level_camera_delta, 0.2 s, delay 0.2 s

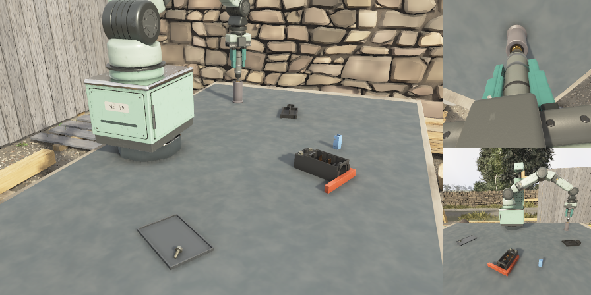R 65 313 1596, 1 100 0, -93 1 -37, 31. Camera 476, 0 40 92, 100 1 0

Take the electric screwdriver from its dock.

R500452500500500500490
